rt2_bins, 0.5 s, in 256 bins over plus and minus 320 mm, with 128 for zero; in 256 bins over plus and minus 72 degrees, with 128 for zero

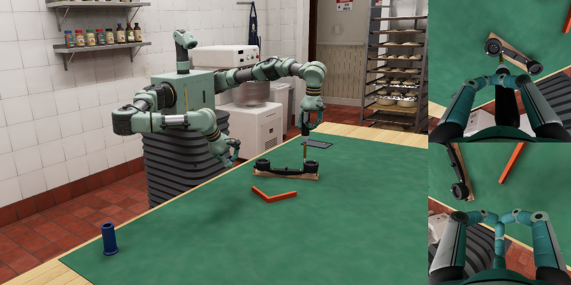R 470 -207 138, 9 52 -85, -39 -77 -51, 6, tips 0 -11 132, 9 5 132, -10 6 132. L 643 114 226, -7 0 -100, -9 -100 0, 30, tips 0 -9 137, -6 -17 142, -41 3 143. Base. Camera 1361 -1313 671, -63 72 -30, 76 65 -5

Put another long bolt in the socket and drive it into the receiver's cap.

0 128 128 128 128 128 128 244 128 128 128 128 128 128 128 128 128 128 128 125 128 128 128 228 128 128 128 128 128 128 128 128 128 128 128 128
